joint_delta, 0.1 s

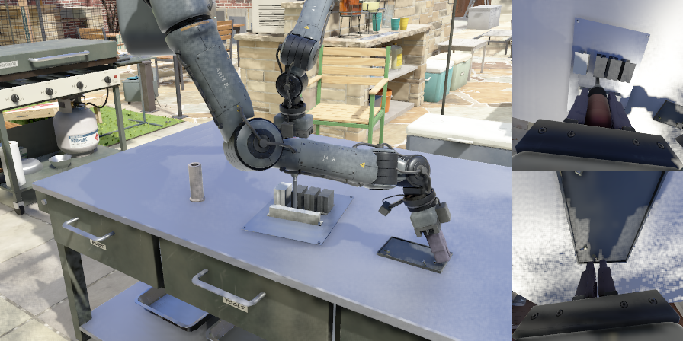R joints 21 13 -27 65 -4 -61 52, 597 -236 29, 38 -16 -91, 39 92 0, 10. L joints 90 3 -126 116 -61 -15 85, 284 43 164, 3 7 -100, 91 -42 0, 34. Torso joints 539. Base. Camera 212 -1180 601, -2 93 -36, 100 1 -3

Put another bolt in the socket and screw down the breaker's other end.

R505495494481515507507500 L497496498494497502500476 B500500500
